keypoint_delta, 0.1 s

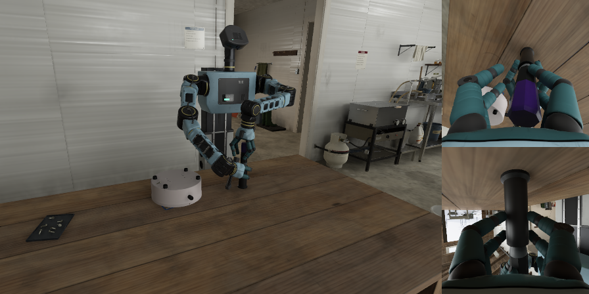R 115 479 1132, 47 43 77, -85 -3 53, 29, tips 19 -20 130, 19 25 130, -19 27 131, -19 -20 131. L 103 400 1152, -15 99 2, 84 14 -52, 37, tips 19 27 131, 19 -26 131, -19 -26 132, -19 28 131. Base. Camera 1320, 1 30 95, 100 -2 0

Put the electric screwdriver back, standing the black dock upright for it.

R500501499488499509513499494t500520492i501469487m500464481r500530486 L500501501514502493487497509t500507500i500492499m500492499r500506500 B500500500
